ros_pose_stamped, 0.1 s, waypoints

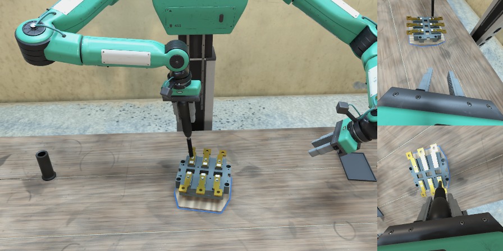R 426 -61 248, 3 11 -99, -25 -96 -12, 35. L 545 315 210, -35 -60 -72, -87 49 1, 36. Camera 1298 -93 864, -80 4 -60, 5 100 0
right_pose: {position: {x: 0.4260, y: -0.0615, z: 0.2485}, orientation: {x: -0.990, y: 0.129, z: -0.007, w: 0.059}}
right_gripper: {position: 0.0351}
left_pose: {position: {x: 0.5448, y: 0.3152, z: 0.2099}, orientation: {x: 0.469, y: -0.799, z: 0.185, w: 0.328}}
left_gripper: {position: 0.0357}

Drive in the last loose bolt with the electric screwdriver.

right_pose: {position: {x: 0.4257, y: -0.0613, z: 0.2454}, orientation: {x: -0.990, y: 0.129, z: -0.007, w: 0.059}}
right_gripper: {position: 0.0004}
left_pose: {position: {x: 0.5451, y: 0.3149, z: 0.2101}, orientation: {x: 0.468, y: -0.800, z: 0.187, w: 0.326}}
